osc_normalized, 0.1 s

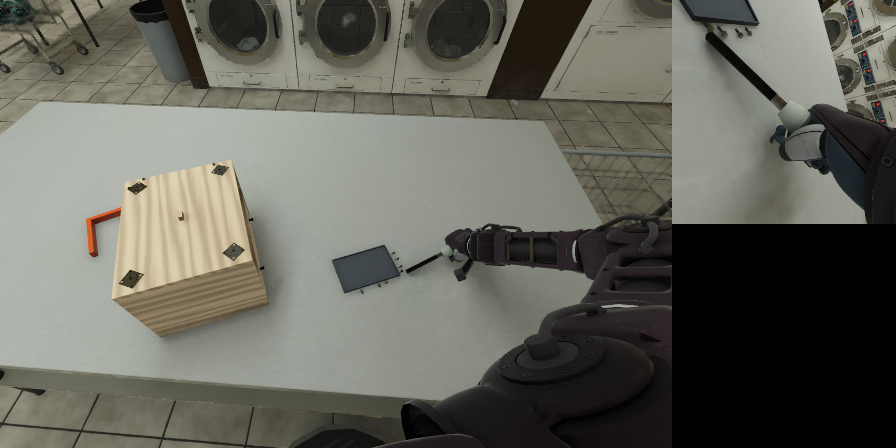R 381 -508 7, -8 -30 -95, 100 -1 -8, 0, tips 30 53 86, 17 30 60, 5 29 59, -7 25 55, -18 24 54. Base. Head -26 51. Camera 119 -37 699, 56 -27 -78, -44 -90 0

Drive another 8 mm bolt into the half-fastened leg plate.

[0.007, -0.016, 0.001, -0.004, -0.005, 0.000, 1.00, 0.000, 0.000, 0.000, 0.000, 0.000, 0.000, 0.000, 0.000, 0.000, 0.000, 0.000, 0.000, 0.000, 0.000, 0.000, 0.000, 0.000, 0.000, 0.000, 0.000]
